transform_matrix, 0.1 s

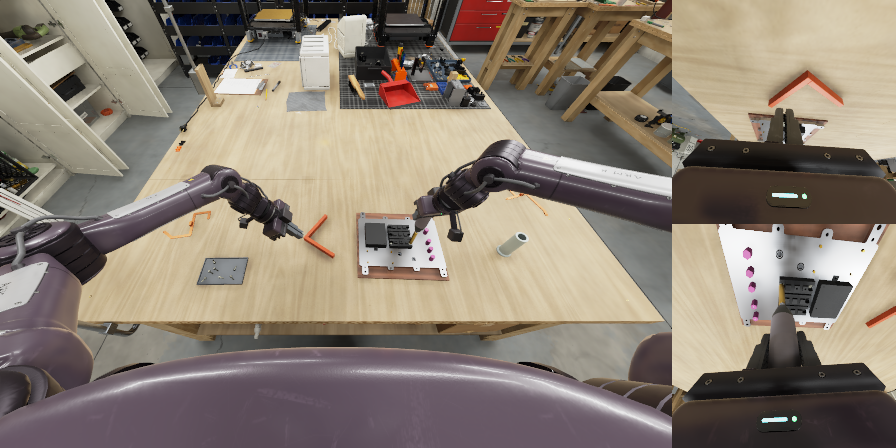R 529 -260 185, 37 5 -93, -13 99 0, 36. L 515 119 104, 0 -56 -83, 100 0 0, 3. Base. Head 0 55. Camera 129 -1 716, 57 0 -82, 0 -100 0
right matrix: -0.920 -0.133 0.370 0.529 -0.124 0.991 0.049 -0.260 -0.373 -0.001 -0.928 0.185; gripper: 0.036
left matrix: -0.002 1.000 0.001 0.515 0.832 0.002 -0.555 0.119 -0.555 -0.001 -0.832 0.104; gripper: 0.003
base: 0.000 0.000 0.000
head: -0.002 0.959

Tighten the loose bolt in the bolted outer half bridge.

right matrix: -0.919 -0.133 0.370 0.528 -0.124 0.991 0.049 -0.260 -0.373 -0.001 -0.928 0.185; gripper: 0.000
left matrix: -0.002 1.000 0.001 0.515 0.831 0.002 -0.556 0.119 -0.556 0.000 -0.831 0.104; gripper: 0.000
